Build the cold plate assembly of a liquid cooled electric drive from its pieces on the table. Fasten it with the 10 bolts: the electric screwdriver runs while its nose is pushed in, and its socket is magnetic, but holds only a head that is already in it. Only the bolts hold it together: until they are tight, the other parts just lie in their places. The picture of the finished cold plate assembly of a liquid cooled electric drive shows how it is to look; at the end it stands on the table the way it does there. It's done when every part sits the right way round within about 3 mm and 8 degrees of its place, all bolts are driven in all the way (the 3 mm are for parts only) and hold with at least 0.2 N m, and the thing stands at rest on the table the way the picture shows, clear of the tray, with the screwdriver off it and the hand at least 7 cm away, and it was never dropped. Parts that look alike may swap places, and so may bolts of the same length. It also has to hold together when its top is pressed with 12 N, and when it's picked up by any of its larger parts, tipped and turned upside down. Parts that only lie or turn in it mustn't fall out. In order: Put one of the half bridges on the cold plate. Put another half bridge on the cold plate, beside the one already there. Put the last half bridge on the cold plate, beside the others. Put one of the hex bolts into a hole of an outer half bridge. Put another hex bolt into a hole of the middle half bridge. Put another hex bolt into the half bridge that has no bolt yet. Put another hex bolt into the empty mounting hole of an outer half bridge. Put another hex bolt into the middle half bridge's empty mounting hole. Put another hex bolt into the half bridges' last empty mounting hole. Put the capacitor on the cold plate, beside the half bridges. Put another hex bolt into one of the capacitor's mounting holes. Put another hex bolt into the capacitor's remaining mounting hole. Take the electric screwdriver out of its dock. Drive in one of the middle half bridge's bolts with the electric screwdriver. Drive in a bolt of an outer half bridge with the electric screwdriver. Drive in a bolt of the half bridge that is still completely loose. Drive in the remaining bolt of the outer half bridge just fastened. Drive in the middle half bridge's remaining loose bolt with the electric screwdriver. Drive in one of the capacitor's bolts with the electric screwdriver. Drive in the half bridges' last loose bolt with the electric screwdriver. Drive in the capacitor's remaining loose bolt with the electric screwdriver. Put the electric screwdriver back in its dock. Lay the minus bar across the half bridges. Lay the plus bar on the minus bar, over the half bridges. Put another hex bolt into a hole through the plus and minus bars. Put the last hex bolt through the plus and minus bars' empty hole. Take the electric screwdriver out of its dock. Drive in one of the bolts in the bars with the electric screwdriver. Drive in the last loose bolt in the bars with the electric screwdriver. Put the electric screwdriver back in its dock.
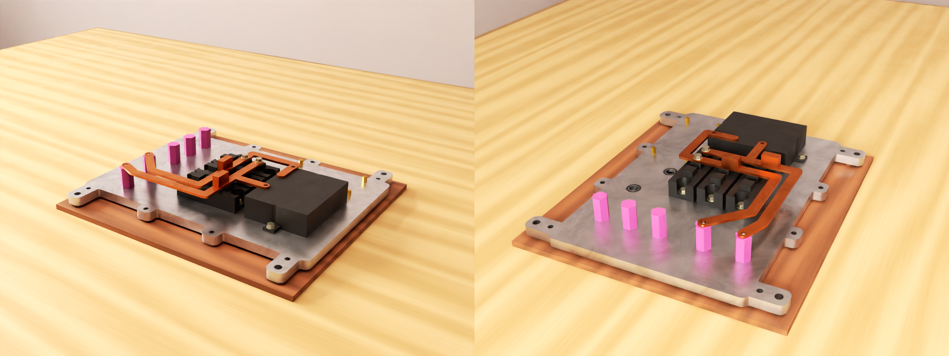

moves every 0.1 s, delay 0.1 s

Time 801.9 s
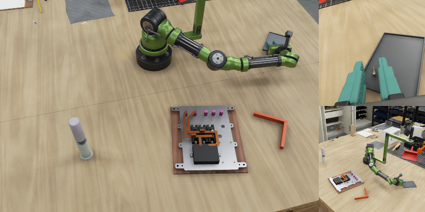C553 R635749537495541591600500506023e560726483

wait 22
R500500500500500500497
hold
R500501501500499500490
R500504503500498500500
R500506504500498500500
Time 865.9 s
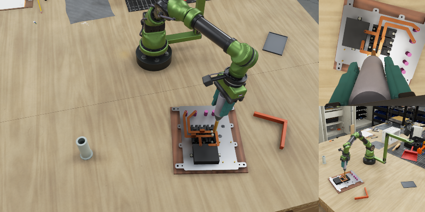C553 R551704402484598493457500590040e509647465

R499505500
R499504500
R498504500
R499505500
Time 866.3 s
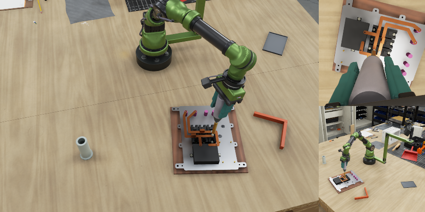C553 R550706402484598493457500590040e507648464

R500504500
R500503501
R500503501
R500503500
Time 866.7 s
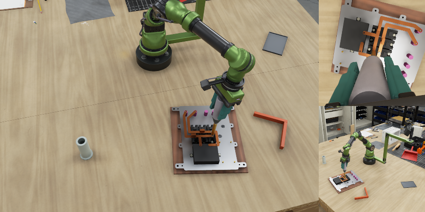C553 R550709402484598492457500590040e507648464

R500503500
R500503500
R500504500
R500504500
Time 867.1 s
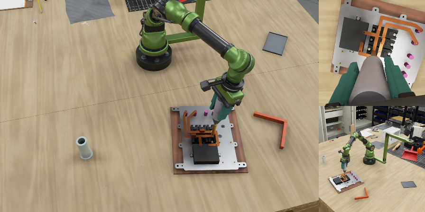C553 R550710402485599493457500590040e507648464

R500505500
R500506499
R499506499
hold
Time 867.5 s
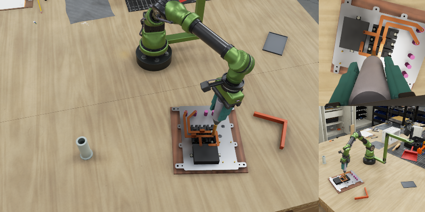C553 R550711402484598492457500590040e507648464

hold
R500504500
hold
hold
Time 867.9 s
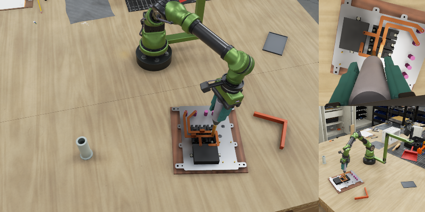C553 R550711402484598492457500590040e507648464

R500504500
hold
R500504500
hold
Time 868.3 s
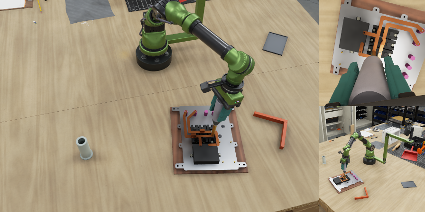C553 R550711402484598492457500590040e507648464

R500504501
hold
R500504500
R500504500
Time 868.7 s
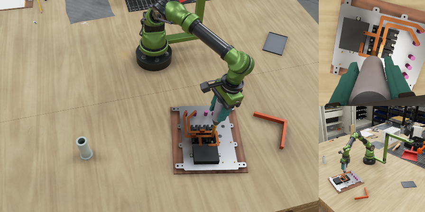C553 R550711402484598492457500590040e507648464

hold
hold
hold
hold
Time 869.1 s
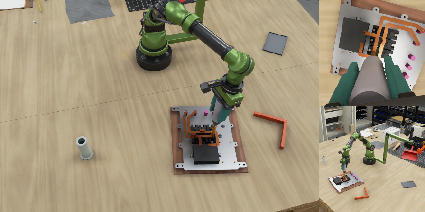C553 R550711402484598492457500590040e507648464

R500504500
hold
R500504500
hold
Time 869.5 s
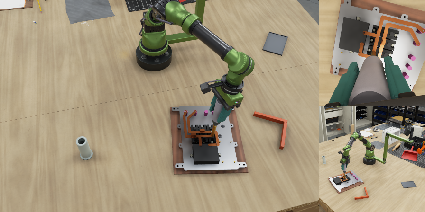C553 R550712402484598492457500590040e507649463

hold
R500504501
hold
hold
